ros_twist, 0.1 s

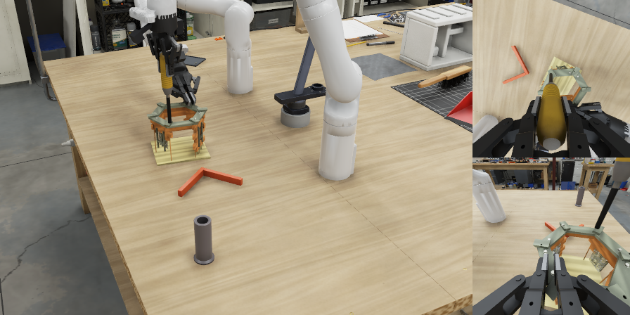R 371 -25 149, -3 91 -41, 100 3 0, 8. L 471 84 308, 0 -1 -100, 29 -96 1, 30. Camera 864 1395 827, -36 -78 -51, -91 42 0

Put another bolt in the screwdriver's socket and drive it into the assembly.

right_twist: {linear: {x: 0.000, y: 0.000, z: 0.000}, angular: {x: 0.00, y: 0.00, z: 0.00}}
right_gripper: {position: 0.009}
left_twist: {linear: {x: 0.000, y: 0.000, z: 0.000}, angular: {x: 0.00, y: 0.00, z: 0.00}}
left_gripper: {position: 0.000}
